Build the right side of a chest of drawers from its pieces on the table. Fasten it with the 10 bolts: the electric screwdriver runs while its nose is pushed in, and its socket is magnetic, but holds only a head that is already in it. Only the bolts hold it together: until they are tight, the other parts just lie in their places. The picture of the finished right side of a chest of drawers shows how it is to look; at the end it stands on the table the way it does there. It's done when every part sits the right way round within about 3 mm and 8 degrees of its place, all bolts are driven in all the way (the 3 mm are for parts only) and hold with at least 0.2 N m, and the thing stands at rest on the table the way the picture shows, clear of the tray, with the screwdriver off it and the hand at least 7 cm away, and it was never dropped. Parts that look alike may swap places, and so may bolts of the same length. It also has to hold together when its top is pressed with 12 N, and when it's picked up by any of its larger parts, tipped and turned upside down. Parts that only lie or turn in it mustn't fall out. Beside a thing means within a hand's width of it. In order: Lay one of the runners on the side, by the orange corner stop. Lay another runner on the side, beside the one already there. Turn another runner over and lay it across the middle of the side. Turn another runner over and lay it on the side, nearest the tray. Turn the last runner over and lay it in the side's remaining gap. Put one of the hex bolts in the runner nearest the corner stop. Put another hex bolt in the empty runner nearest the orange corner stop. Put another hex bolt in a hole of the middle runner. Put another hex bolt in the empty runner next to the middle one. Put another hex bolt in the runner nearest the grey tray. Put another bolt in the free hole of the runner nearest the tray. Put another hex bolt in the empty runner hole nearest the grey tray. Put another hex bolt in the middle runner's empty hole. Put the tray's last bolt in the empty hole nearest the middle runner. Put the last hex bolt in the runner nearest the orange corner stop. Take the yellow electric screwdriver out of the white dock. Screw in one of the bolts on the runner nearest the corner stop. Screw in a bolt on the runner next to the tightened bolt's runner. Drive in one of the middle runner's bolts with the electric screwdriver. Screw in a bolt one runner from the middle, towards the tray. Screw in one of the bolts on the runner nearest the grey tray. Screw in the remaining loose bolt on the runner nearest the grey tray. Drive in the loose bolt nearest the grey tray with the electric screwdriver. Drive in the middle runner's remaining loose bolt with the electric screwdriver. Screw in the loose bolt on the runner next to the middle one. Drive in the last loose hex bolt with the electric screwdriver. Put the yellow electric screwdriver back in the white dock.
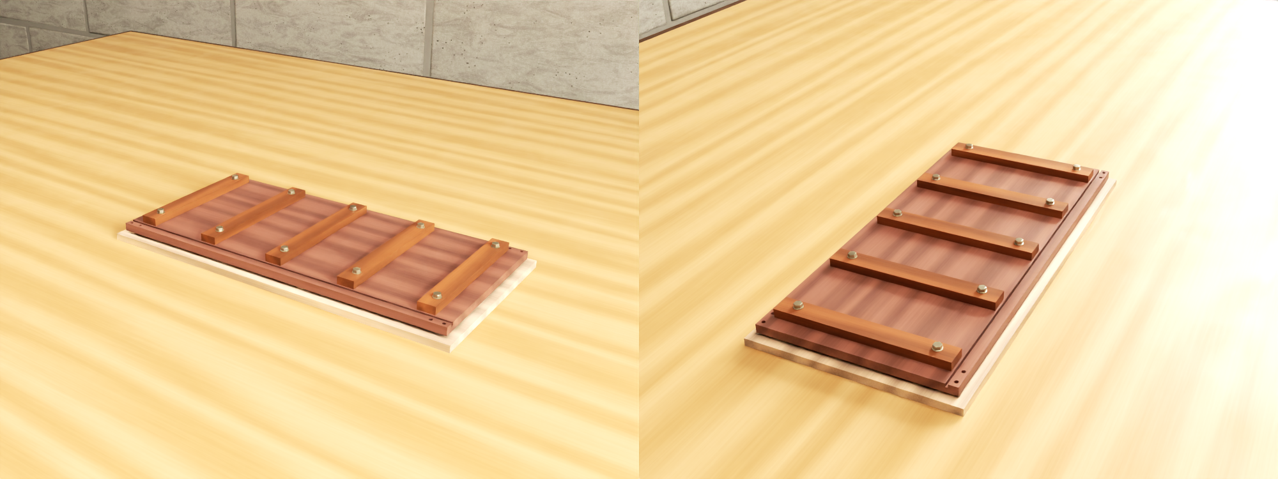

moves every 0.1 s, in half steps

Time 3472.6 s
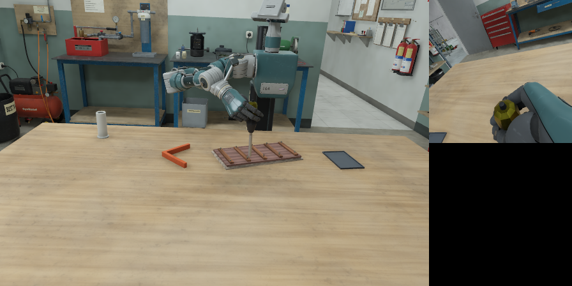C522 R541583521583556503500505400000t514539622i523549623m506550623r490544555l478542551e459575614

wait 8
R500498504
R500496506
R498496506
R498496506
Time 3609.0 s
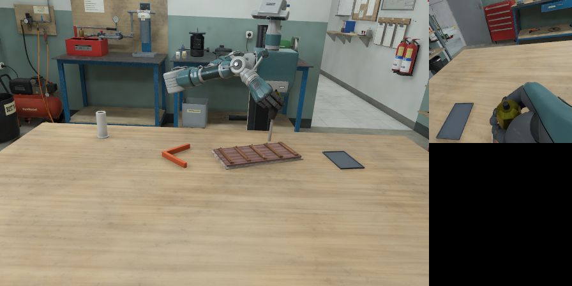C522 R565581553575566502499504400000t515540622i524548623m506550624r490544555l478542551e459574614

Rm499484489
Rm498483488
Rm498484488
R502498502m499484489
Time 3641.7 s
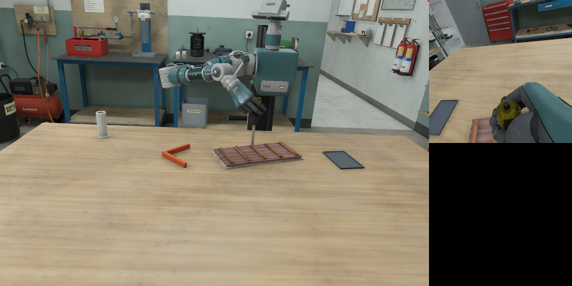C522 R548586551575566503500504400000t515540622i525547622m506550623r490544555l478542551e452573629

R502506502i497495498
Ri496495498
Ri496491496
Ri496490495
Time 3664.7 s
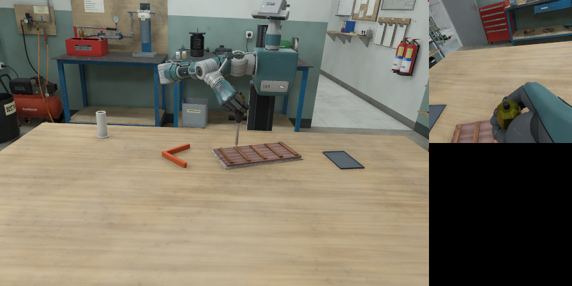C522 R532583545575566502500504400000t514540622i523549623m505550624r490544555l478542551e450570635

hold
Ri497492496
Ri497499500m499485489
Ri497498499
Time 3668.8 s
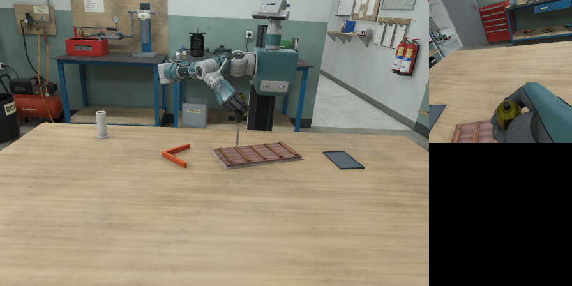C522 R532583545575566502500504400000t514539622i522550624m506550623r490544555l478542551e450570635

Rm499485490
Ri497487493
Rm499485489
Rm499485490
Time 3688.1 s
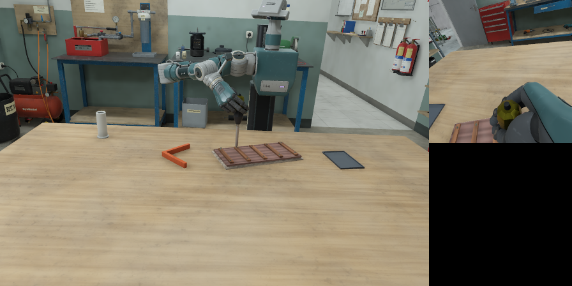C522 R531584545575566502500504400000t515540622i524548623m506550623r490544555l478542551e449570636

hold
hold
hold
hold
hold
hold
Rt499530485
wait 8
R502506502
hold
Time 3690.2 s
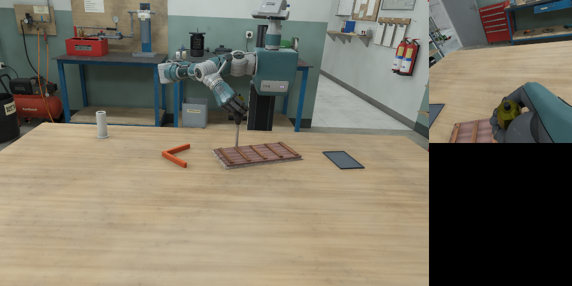C522 R531585545575566502500504400000t515540622i524548623m506550623r490544555l478542551e449570636

R502506502
R502506502t500530485
hold
hold
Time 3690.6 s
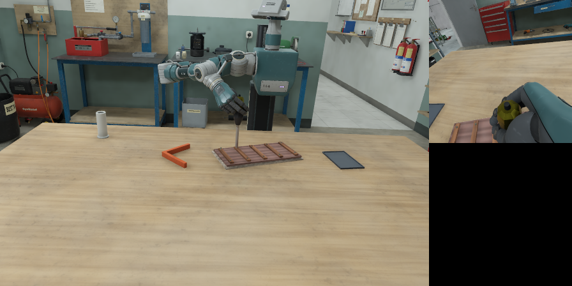C522 R531585545575566502500503400000t515540622i524548623m506550623r490544555l478542551e449570636

hold
hold
hold
hold
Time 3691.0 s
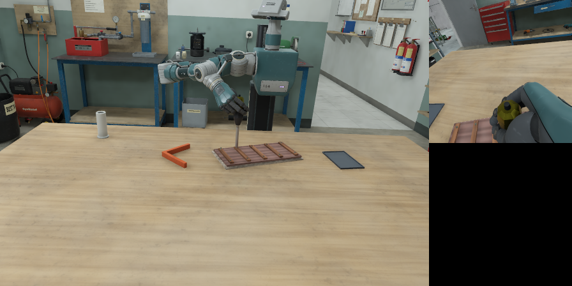C522 R531585545575566502500503400000t515540622i524548623m506550623r490544555l478542551e449570636

hold
R502506504
hold
hold
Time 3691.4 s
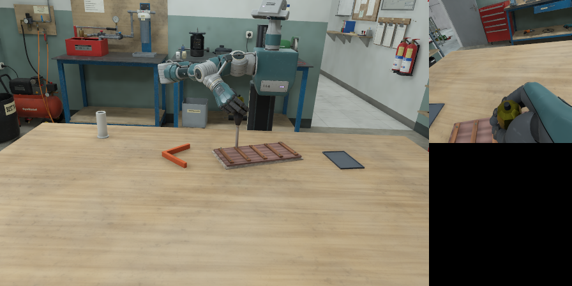C522 R531585545575566502500503400000t515540622i524548623m506550623r490544555l478542551e449570636

R502506502
hold
hold
R502506502
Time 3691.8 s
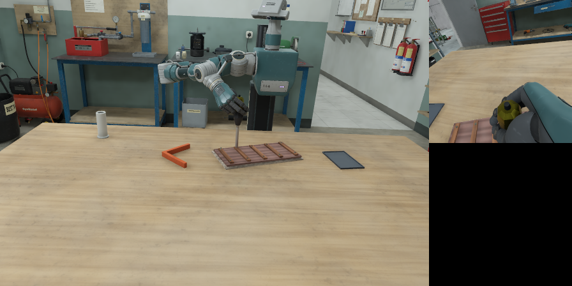C522 R531586545575566502500503400000t515540622i524548623m506550623r490544555l478542551e449570636

hold
hold
R504506504
R504508504
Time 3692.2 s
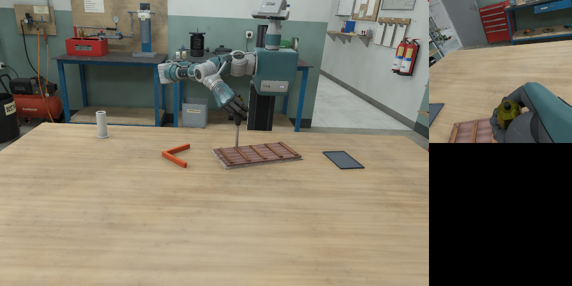C522 R531586545575566502500503400000t515540622i524548623m506550623r490544555l478542551e449570636

hold
hold
R502506502
hold
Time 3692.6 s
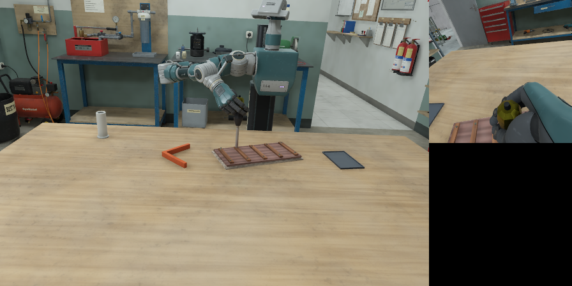C522 R531586545575566502500503400000t515540622i524548623m506550623r490544555l478542551e449570636

R502506502
hold
hold
R502508504
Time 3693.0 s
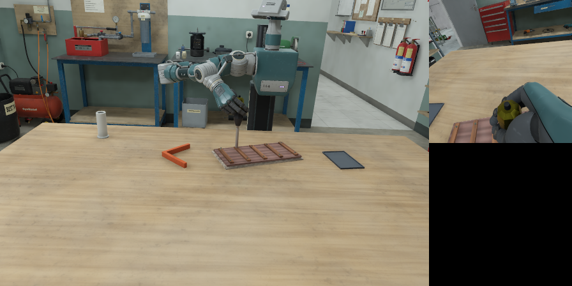C522 R531586545575566502500503400000t515540622i524548623m506550623r490544555l478542551e449570636

hold
hold
R502508502
hold
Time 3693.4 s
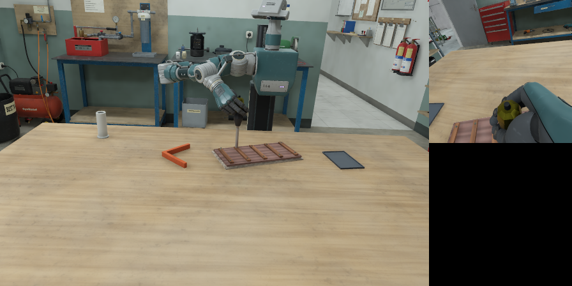C522 R531586545575566502500503400000t515540622i524548623m506550623r490544555l478542551e449570636

hold
R502508504
hold
hold
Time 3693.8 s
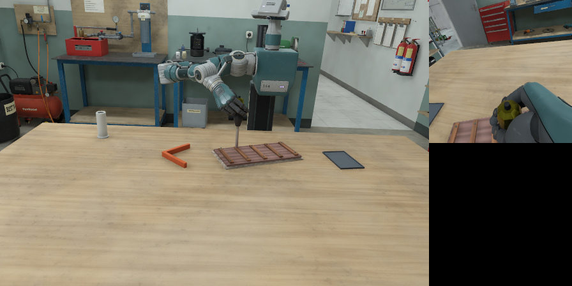C522 R531586545575566502500503400000t515540622i524548623m506550623r490544555l478542551e449570636

hold
hold
hold
hold
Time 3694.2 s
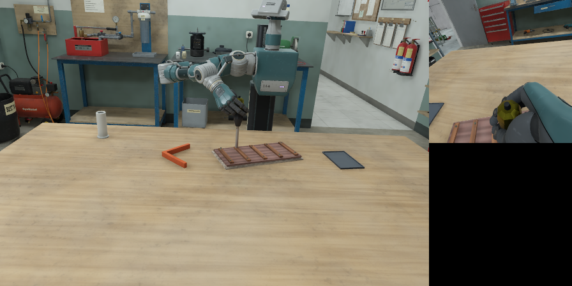C522 R531587545575566502500503400000t515540622i524548623m506550623r490544555l478542551e449570636

R504508504
hold
hold
hold
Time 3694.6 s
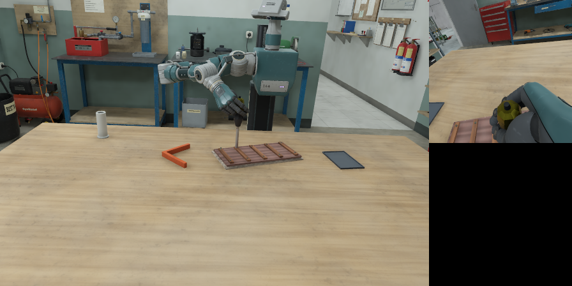C522 R531587545575566502500503400000t515540622i524548623m506550623r490544555l478542551e449570636

hold
hold
hold
hold
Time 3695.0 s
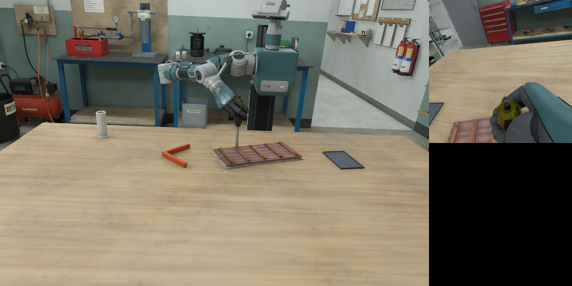C522 R531587545575566502500503400000t515540622i524548623m506550623r490544555l478542551e449570636

hold
hold
R502504502
R502498502
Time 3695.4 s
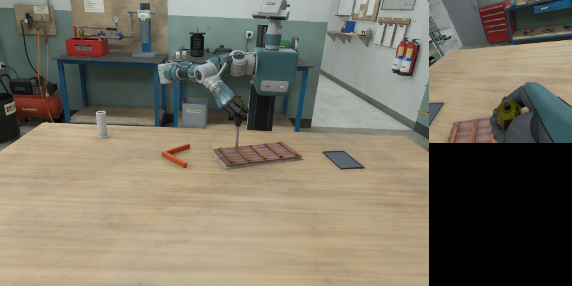C522 R531587545575566502500503400000t515540622i524548623m506550623r490544555l478542551e449570636

R508492501502500506500
R520496503501500514500
R530500502499500520500e508500467
R536502502500500524500
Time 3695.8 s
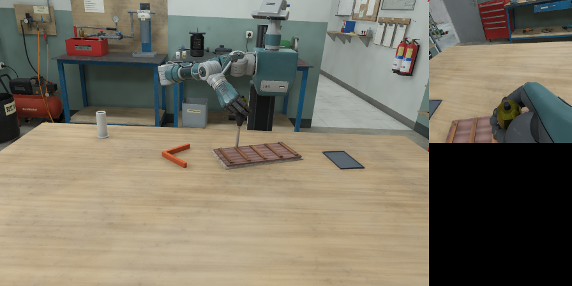C522 R533586545571570502500504400000t515540622i524548623m506550623r490544555l478542551e450571632

R536504502500502526500
R538506501500500528500
R536506504500500528500
R536508502500500526500
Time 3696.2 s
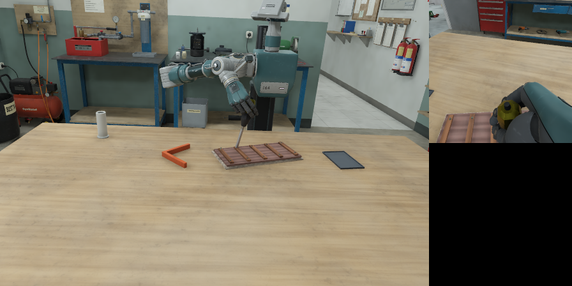C522 R540588545556583502499504400000t515540622i524548623m506550624r490544555l478542551e454572622

R536508502500500526500
R534508502500500526500
R530500502500500524500
R516482501499500516500
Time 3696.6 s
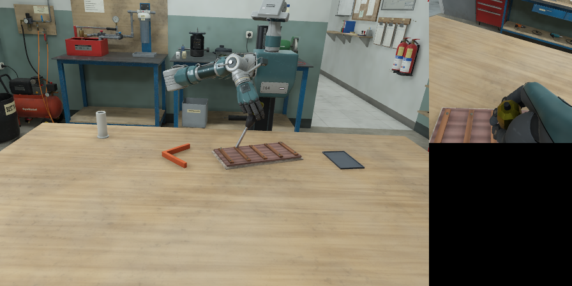C522 R546591545543590502498503400000t515540622i524548623m506550624r490544555l478542551e460572612

R496466498500500504500
R459460491499500486500
R431462485500500472500
R412470480500500466500
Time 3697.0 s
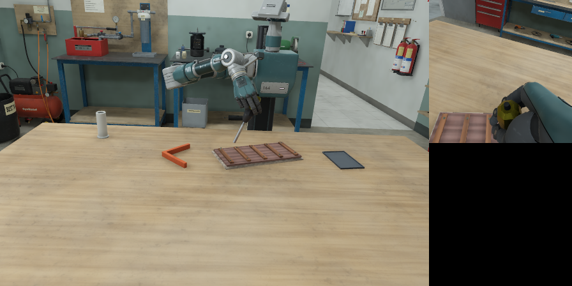C522 R540584543547588502498503400000t515540622i524548623m506550623r490544555l478542551e457570616

R412476476500500464500
R412486474498500464500
R418492477498500466500
R433500484498500474500
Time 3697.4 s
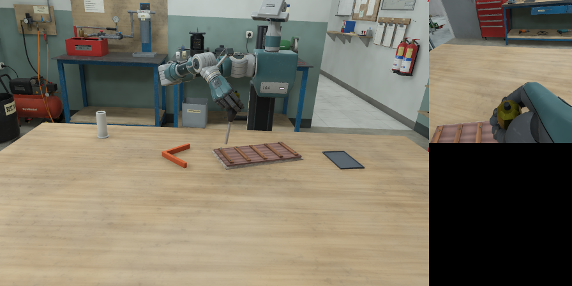C522 R523581538567574502499504400000t515540622i524548623m506550623r490544555l478542551e451570630

R455502489499500482500e492494531
R480504495
R494500500500502498500
hold
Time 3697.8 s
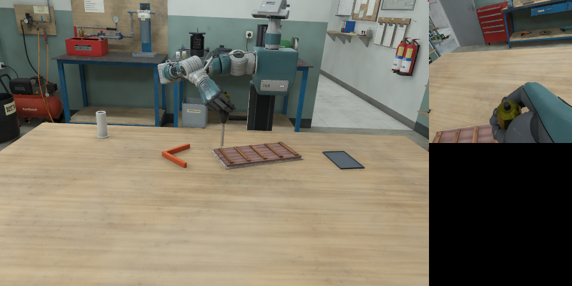C522 R517581536573568502500503400000t515540622i524548623m506550623r490544555l478542551e450569634

hold
hold
hold
hold
hold
hold
hold
hold
hold
hold
hold
hold
R502498502
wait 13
R502498504
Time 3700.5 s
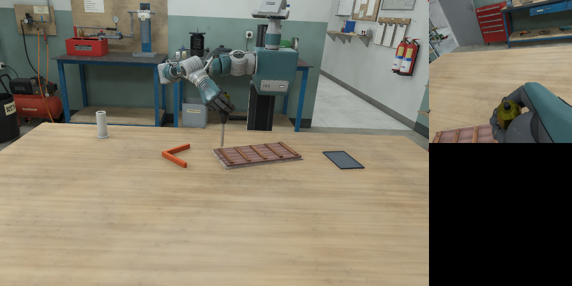C522 R517581536573568502499503400000t515540622i524548623m506550623r490544555l478542551e450569634

R502498506
R503500508
R501500508
R501500510
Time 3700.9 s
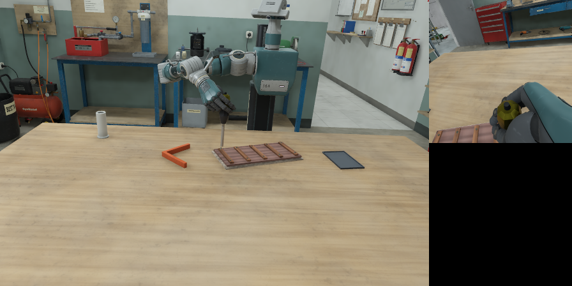C522 R517582537573568502499503400000t515540622i524548623m506550623r490544555l478542551e450569635

R501500510
R501500512
R499502512
R499502510t501529485
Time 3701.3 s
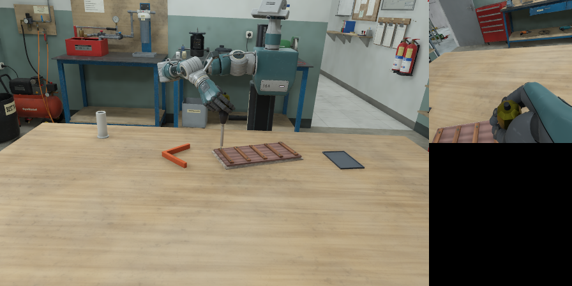C522 R517582539573568501499503400000t515540622i524548623m506550623r490544555l478542551e449568637

R501502508500498500500
R502500506
R500498506500500500500
hold
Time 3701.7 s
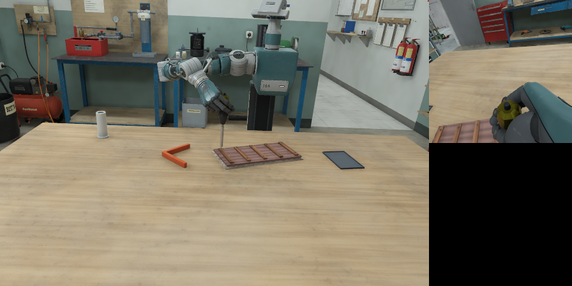C522 R517583540574568502500503400000t515540622i524548623m506550623r490544555l478542551e449568638

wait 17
R502498502
hold
R502498500
R502500500
R500502500
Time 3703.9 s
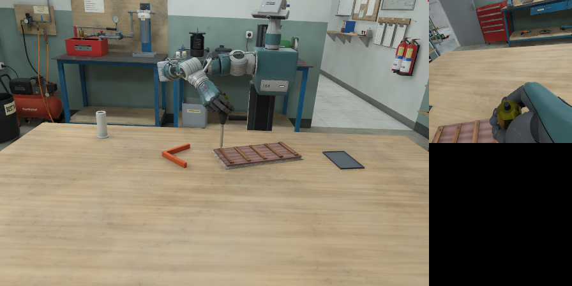C522 R516583540574568502500503400000t515540622i524548623m506550623r490544555l478542551e449568638

hold
R500500502
R502500502
R502502502
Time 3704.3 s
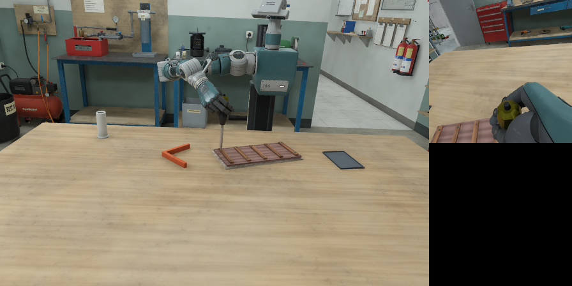C522 R516584540574568502499503400000t515540622i524548623m506550623r490544555l478542551e449568638

hold
R502502502t500529485
hold
R502504502
hold
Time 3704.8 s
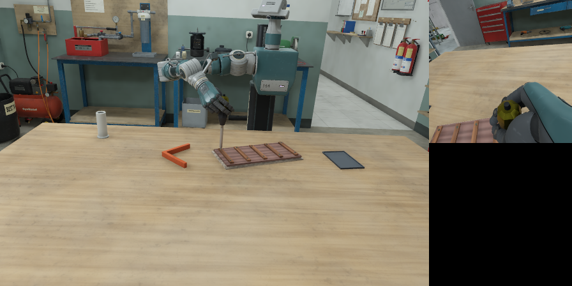C522 R516584540574568502499503400000t515540622i524548623m506550623r490544555l478542551e449568638

hold
hold
hold
hold
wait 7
